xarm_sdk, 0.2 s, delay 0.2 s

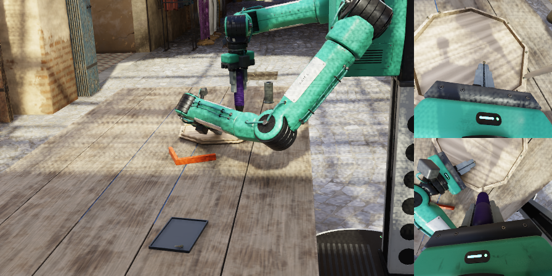R 457 25 195, 0 0 -100, -71 -70 0, 33. L 543 -22 23, -36 -68 -64, -89 46 0, 2. Base. Camera 268 1773 589, 17 -94 -31, -99 -16 -5
right.set_servo_cartesian([456.8, 25.0, 195.2, 179.8, 0.0, -45.3])
right.set_gripper_position(258)
left.set_servo_cartesian([542.7, -21.7, 22.9, 180.0, -50.5, -117.6])
left.set_gripper_position(13)
base.move(0.0, 0.0, 0.0)

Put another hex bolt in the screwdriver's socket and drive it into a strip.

right.set_servo_cartesian([486.6, 10.0, 262.3, 179.8, -0.1, -45.3])
right.set_gripper_position(181)
left.set_servo_cartesian([542.7, -21.1, 24.1, 179.7, -50.0, -117.3])
left.set_gripper_position(0)
